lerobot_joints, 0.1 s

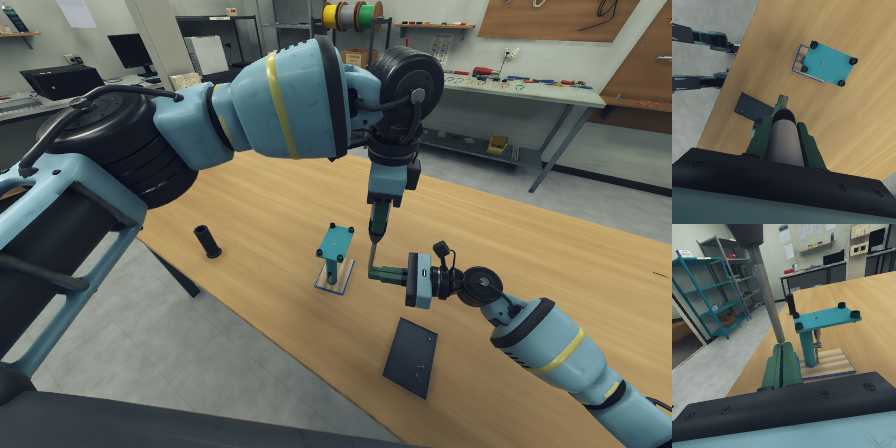R joints 51 38 -45 102 -66 40 -69, 480 -46 160, 17 97 -16, 98 -17 -1, 1. L joints 124 5 -85 80 -79 98 -20, 482 -36 326, 0 0 -100, 99 -10 0, 32. Torso joints 441. Base. Camera 176 9 598, 72 8 -69, 11 -99 0
{"right_j1.pos": 51.1, "right_j2.pos": 38.1, "right_j3.pos": -45.2, "right_j4.pos": 102.1, "right_j5.pos": -65.6, "right_j6.pos": 40.3, "right_j7.pos": -69.1, "right_grip.pos": 1, "left_j1.pos": 124.3, "left_j2.pos": 5.2, "left_j3.pos": -84.9, "left_j4.pos": 80.0, "left_j5.pos": -79.4, "left_j6.pos": 97.8, "left_j7.pos": -19.9, "left_grip.pos": 29, "t1.pos": 441.1, "forward.pos": 0.0, "left.pos": 0.0, "turn_left.pos": 0.0}

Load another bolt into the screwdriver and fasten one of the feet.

{"right_j1.pos": 51.1, "right_j2.pos": 38.1, "right_j3.pos": -45.2, "right_j4.pos": 102.1, "right_j5.pos": -65.5, "right_j6.pos": 40.3, "right_j7.pos": -69.1, "right_grip.pos": 0, "left_j1.pos": 124.4, "left_j2.pos": 5.3, "left_j3.pos": -85.2, "left_j4.pos": 80.3, "left_j5.pos": -79.5, "left_j6.pos": 97.5, "left_j7.pos": -14.8, "left_grip.pos": 20, "t1.pos": 441.2, "forward.pos": 0.0, "left.pos": 0.0, "turn_left.pos": 0.0}
